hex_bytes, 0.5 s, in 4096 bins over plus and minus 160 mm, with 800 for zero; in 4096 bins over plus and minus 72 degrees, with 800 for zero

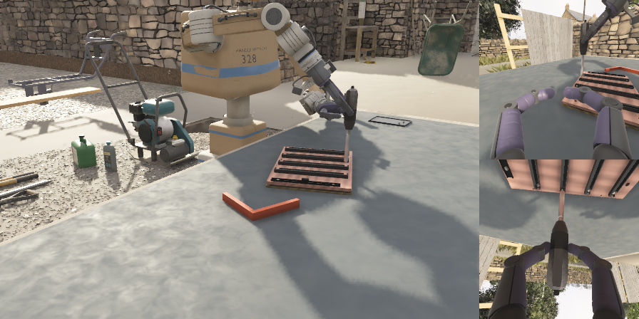R 288 249 1130, 63 75 -17, 22 3 98, 22, tips 0 -20 146, 0 19 145. L 337 328 1375, 23 0 -97, -97 0 -23, 12, tips 0 15 130, 0 -14 130. Base. Camera 1196, 0 33 95, 100 0 0

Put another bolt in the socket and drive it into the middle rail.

82B82B840800800800F18800800800800800800800800800800800800E76800800800800800800800800800
